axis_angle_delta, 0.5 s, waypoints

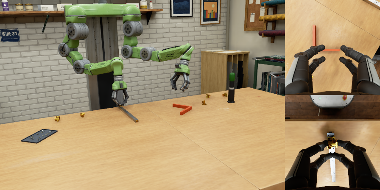R 367 -5 798, 14 1 -99, -1 100 1, 18, tips 18 -17 146, 18 17 146, -18 5 142, -18 -6 142. L 505 336 885, 21 -37 -91, -87 -50 0, 40, tips 18 28 146, 18 -28 146, -18 -28 146, -18 28 146. Base. Camera 1856 -416 1242, -91 34 -25, 36 93 -5

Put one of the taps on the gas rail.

right position: -0.5 -0.1 -1.1; rotation: 0.57 0.69 -0.45 0.3; gripper: 0.0; thumb: 0.0 1.7 -0.7; index: 0.0 -2.4 -1.0; middle: 0.0 -1.2 -0.5; ring: 0.0 1.2 -0.5
left position: 0.0 -0.1 0.0; rotation: -0.01 -0.26 0.97 0.2; gripper: 4.0; thumb: 0.0 0.0 0.0; index: 0.0 0.0 0.0; middle: 0.0 0.0 0.0; ring: 0.0 0.0 0.0
base: 0.0 -0.1 0.0
